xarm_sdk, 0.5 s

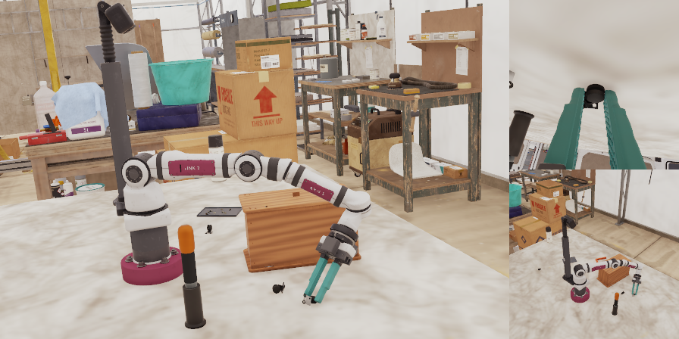R 340 -346 18, -63 -30 -72, 53 -84 -11, 20. Camera -60 -1504 608, 23 95 -22, 96 -25 -8
arm.set_servo_cartesian([340.2, -345.7, 18.1, -171.1, 43.1, 38.4])
arm.set_gripper_position(215)

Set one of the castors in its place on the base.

arm.set_servo_cartesian([336.1, -338.7, 44.7, -168.1, 39.2, 41.0])
arm.set_gripper_position(0)
